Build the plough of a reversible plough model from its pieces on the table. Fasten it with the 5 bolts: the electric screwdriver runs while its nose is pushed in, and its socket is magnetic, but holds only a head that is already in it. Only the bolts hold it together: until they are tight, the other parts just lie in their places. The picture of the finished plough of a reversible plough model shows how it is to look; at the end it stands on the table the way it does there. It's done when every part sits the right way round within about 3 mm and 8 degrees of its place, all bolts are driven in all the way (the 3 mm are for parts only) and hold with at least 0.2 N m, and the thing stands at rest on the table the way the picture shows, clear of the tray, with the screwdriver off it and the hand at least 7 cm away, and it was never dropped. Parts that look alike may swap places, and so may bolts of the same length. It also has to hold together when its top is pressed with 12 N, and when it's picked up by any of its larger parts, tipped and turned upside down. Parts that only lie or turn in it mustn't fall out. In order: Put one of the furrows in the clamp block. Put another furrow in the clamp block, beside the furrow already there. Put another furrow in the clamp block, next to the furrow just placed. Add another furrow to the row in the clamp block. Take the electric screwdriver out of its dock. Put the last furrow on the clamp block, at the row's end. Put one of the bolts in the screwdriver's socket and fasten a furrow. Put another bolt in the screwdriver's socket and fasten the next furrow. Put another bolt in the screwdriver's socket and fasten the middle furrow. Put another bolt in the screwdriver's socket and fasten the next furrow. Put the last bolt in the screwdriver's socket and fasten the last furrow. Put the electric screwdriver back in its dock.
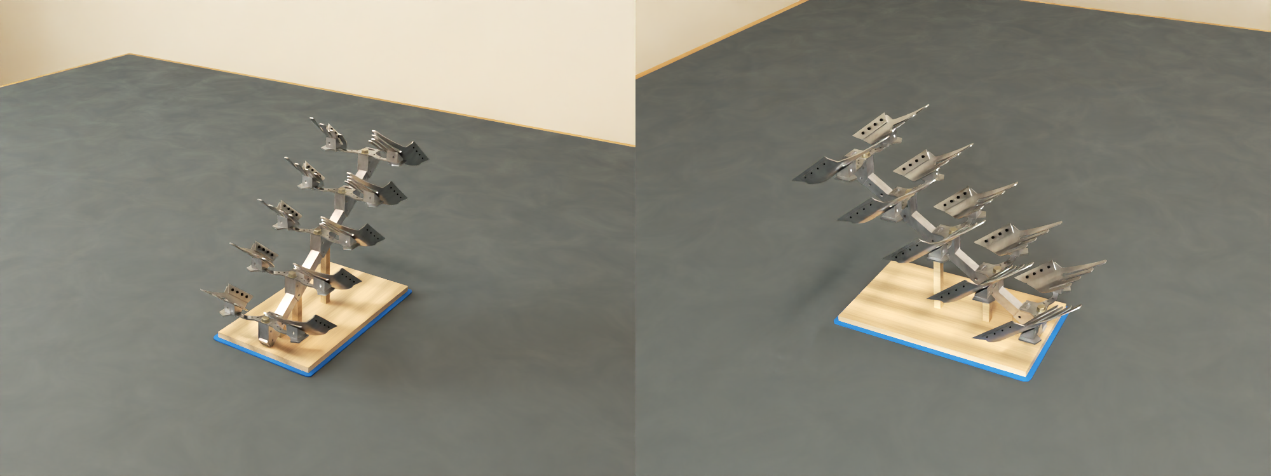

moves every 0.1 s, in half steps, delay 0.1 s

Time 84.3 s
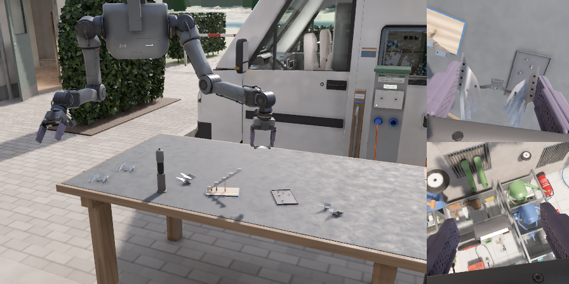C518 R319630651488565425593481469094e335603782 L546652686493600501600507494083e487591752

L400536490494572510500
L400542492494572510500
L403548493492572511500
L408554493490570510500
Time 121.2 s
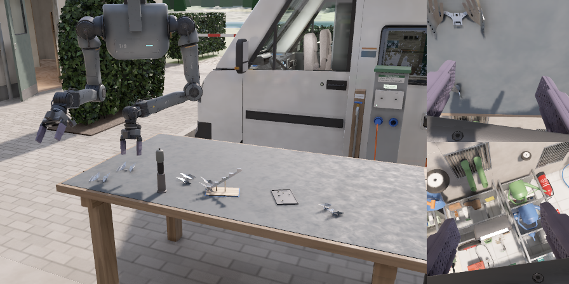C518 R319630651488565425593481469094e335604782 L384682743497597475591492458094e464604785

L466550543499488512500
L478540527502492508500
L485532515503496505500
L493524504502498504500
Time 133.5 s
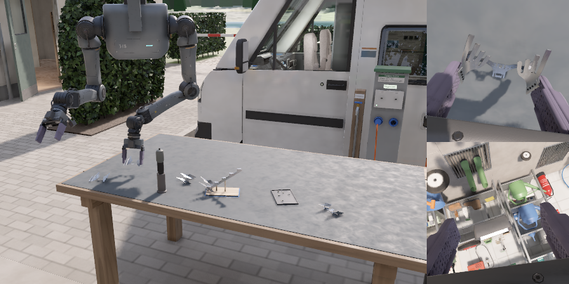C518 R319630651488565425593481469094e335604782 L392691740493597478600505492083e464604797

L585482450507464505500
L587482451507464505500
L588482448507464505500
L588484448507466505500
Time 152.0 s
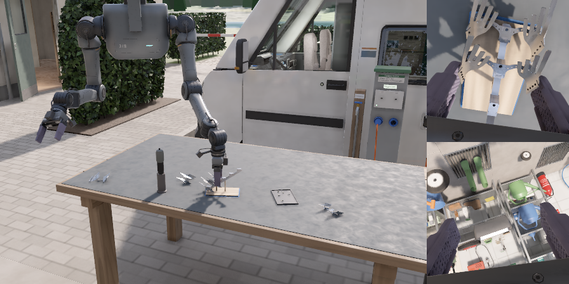C518 R319630651488565425593481469094e335604782 L501692680501600500509500600083e468597755

hold
hold
hold
L500498500
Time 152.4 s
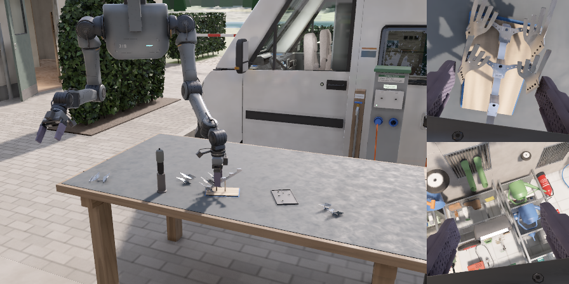C518 R319630651488565425593481469094e335604782 L501692680501600500509500600094e468597755

L500490500
L498478501
L498466501
L498464501502502499500
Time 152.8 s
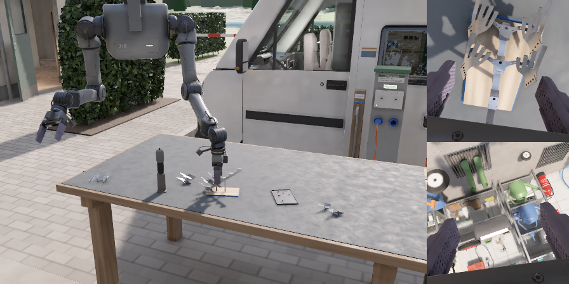C518 R319630651488565425593481469094e335604782 L501688680501600500509500600094e467599757

L498474501502508499500
L496482502500514500500
L490484507499526498500
L483482511501540497500
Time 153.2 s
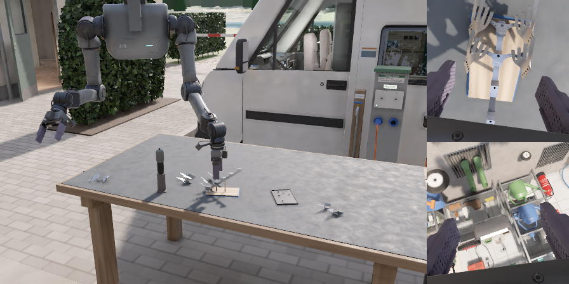C518 R319630651488565425593481469094e335604782 L500682681502600500520500598094e467600761

L478478518503554496500
L475474520502564495500
L473476526502570495500
L471480527503574494500
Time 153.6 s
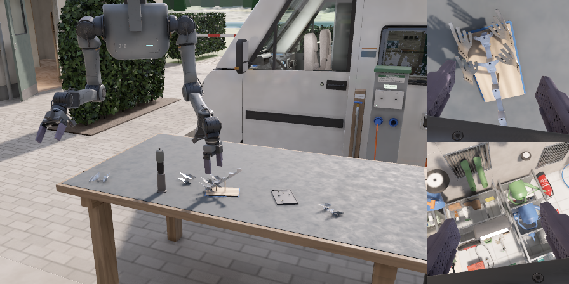C518 R319630651488565425593481469094e335604782 L495677686506600499563497578094e468602772

L467484527503574494500
L464488526506572494500
L461496530506574494500
L462502531506574494500
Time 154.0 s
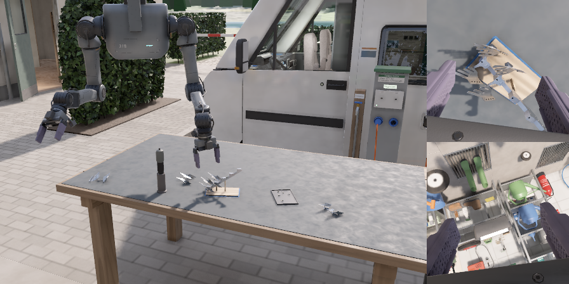C518 R319630651488565425593481469094e335604782 L488674691510600498592492538094e470603779

L462506531508572494500e529496530
L461506530510572493500
L463508529510572493500
L465514532510574493500
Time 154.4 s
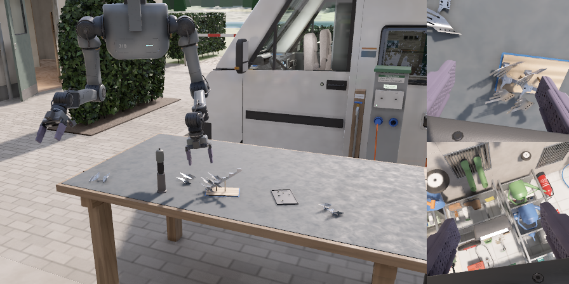C518 R319630651488565425593481469094e335604782 L479676699515599497596485475094e478602787

L467516531510572493500
L469516530512572493500
L467518527512572493500
L466524525512572493500
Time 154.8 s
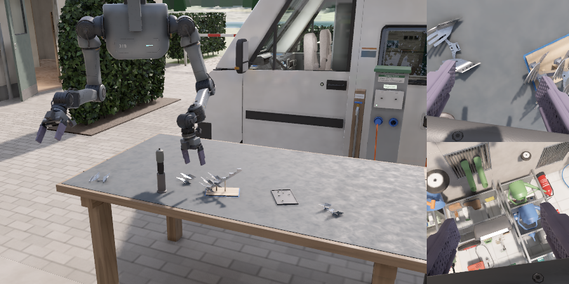C518 R319630651488565425593481469094e335604782 L471679706519598496566484426094e487600787

L468528526514572492500
L471532527516572492500
L475534525516570492500
L480536522514564492500
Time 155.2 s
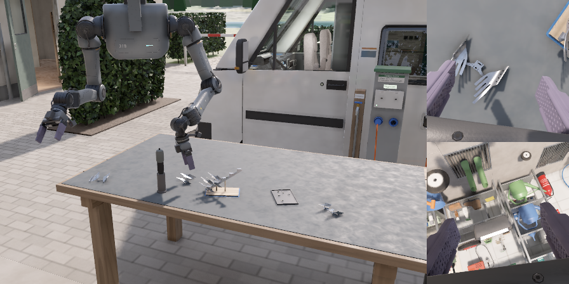C518 R319630651488565425593481469094e335604782 L466685711523597495522490403094e493597782

L487532514512554493500
L490528507511542494500
L494524506507530496500
L497520504504518498500
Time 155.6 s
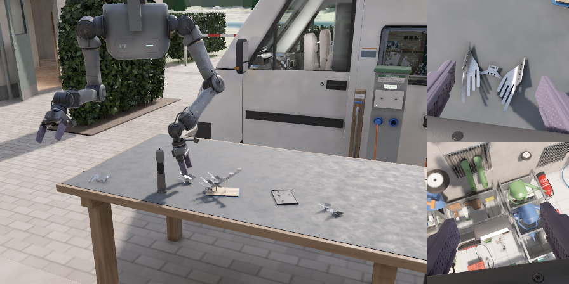C518 R319630651488565425593481469094e335604782 L463693713526596494482499402094e497594773

L501516502
L502510499
L500504500
hold
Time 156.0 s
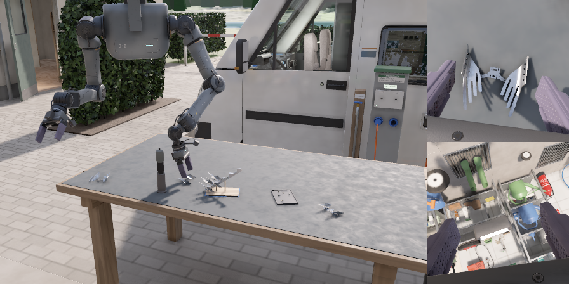C518 R319630651488565425593481469094e335604782 L463695714526596494479500402094e497594771

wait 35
L500502500
L503506501
L503512501
L503520501502502499500
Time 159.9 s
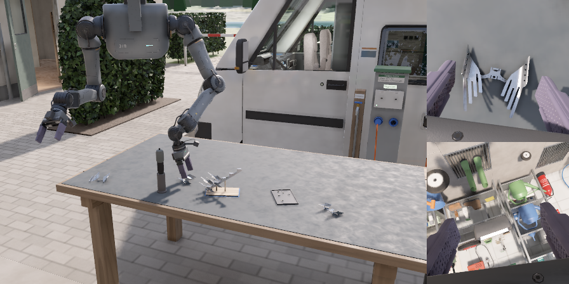C518 R319630651488565425593481469094e335604782 L463696714526596494479500402094e497594771

L504526500
L506526499
L509522500
L504516500
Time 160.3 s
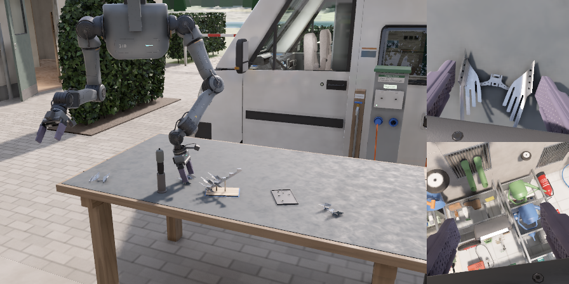C518 R319630651488565425593481469094e335604782 L465702714526596495478501402094e495594768

L501508497
hold
L500500500
L501500502501500502460
